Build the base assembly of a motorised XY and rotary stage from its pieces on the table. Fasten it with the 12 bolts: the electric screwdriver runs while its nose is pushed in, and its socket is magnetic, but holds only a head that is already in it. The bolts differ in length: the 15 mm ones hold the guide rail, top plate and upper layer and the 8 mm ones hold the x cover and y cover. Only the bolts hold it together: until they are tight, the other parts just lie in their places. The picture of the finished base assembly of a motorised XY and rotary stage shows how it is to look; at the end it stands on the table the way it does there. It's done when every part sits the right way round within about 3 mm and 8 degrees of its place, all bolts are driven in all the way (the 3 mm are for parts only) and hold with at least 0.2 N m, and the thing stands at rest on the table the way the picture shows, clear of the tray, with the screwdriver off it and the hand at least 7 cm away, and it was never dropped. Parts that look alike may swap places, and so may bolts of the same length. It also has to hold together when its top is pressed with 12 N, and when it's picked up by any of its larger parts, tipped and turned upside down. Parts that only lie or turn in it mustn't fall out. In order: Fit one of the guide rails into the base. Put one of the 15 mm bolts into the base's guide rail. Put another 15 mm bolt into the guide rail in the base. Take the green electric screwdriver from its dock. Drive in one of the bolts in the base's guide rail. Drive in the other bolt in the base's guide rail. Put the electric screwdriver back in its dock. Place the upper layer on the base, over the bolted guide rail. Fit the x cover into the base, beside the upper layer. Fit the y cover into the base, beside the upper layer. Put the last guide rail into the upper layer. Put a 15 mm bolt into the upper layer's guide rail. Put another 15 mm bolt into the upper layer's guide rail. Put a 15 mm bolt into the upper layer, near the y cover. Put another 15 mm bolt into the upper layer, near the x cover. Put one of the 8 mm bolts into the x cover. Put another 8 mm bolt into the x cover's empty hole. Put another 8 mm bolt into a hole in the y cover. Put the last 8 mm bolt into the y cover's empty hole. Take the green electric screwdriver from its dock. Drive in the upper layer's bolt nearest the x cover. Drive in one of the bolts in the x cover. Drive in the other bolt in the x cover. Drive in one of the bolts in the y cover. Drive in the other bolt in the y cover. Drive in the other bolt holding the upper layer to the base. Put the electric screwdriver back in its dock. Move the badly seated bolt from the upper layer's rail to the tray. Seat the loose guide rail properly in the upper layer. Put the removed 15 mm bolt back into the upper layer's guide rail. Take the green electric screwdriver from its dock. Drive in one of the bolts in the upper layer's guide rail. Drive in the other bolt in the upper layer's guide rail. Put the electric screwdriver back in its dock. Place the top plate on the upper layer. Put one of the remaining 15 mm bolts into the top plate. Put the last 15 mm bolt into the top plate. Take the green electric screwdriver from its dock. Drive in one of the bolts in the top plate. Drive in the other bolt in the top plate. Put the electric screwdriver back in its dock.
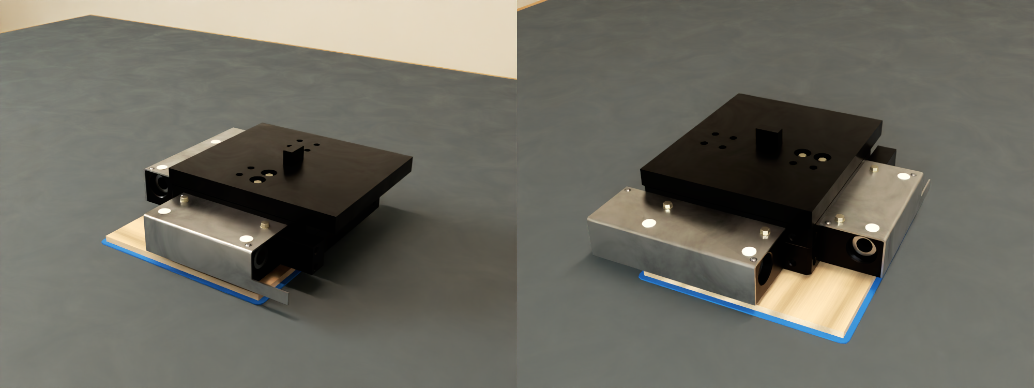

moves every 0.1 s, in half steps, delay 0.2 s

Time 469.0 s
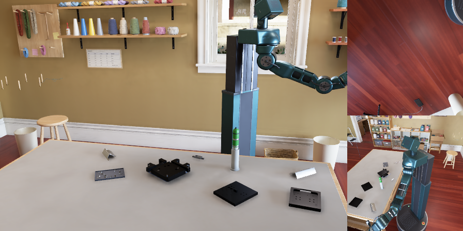C518 R765628653502600498488502599148t500392635i594554638m405555638e708603694

B523498409
B523498410
R500498504 B523498412
R502498507 B523498414
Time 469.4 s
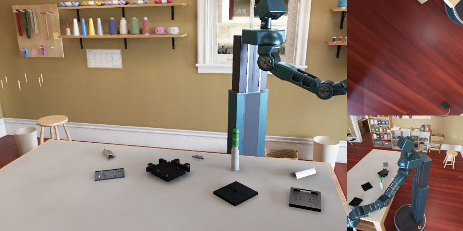C518 R741629611502600498514502599148t500392635i594554638m405555638e697603665

R507500506 B522498416
R509500506500498500500 B521498419
R509498507 B520498421
R512498509 B520498425
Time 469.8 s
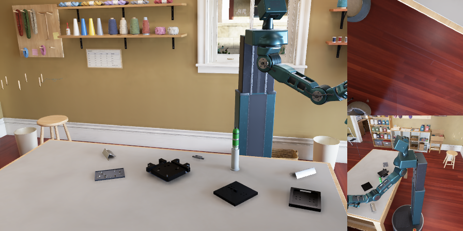C518 R709629578501600498538502593148t500392635i594554638m405555638e680603641

R514498508498498500500 B519498429
R518500507500496500500 B518498433
R519500506500496500500 B516498436
R519500507500496500500 B515498441
